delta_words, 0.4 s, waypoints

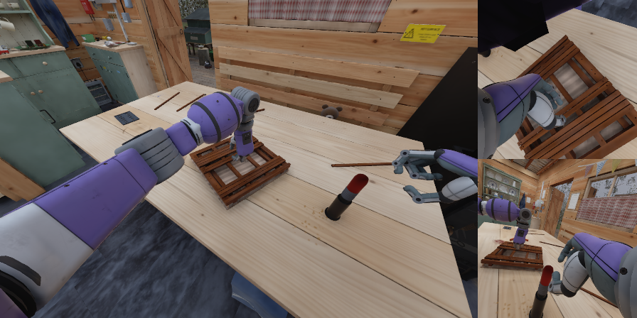R 346 275 218, -47 83 31, -19 -44 88, 13, tips 17 27 106, 18 67 108, 6 44 74, -10 40 66. L -20 415 476, -34 78 53, -40 -62 67, 22, tips 15 -29 124, 24 -65 125, 6 -65 126, -10 -40 66. Base. Head 12 44. Camera 504, 0 69 72, 100 0 0

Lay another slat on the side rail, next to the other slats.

R close 1t500500500i500500500m500500500r500500500 L left 14 up 50 near 14 ccw 7 tipright 10t500500500i500500500m500501500r500500500 B500500500
